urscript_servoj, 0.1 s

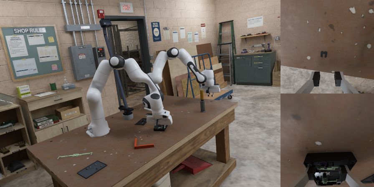R joints 58 32 -23 129 55 33 54, 473 -63 28, -15 22 -96, -90 -43 4, 46. L joints -70 34 21 118 -22 33 -111, 450 798 65, -1 0 -100, -98 -22 1, 29. Camera 1510 -1163 643, -73 66 -21, 69 72 -13
servoj([1.0201, 0.5519, -0.3931, 2.2434, 0.9649, 0.5820, 0.9425]) # right
rq_move(108) # right
servoj([-1.2216, 0.5848, 0.3671, 2.0527, -0.3830, 0.5701, -1.9412]) # left
rq_move(163) # left

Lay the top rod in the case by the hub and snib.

servoj([1.0234, 0.5440, -0.3974, 2.2469, 0.9578, 0.5846, 0.9486]) # right
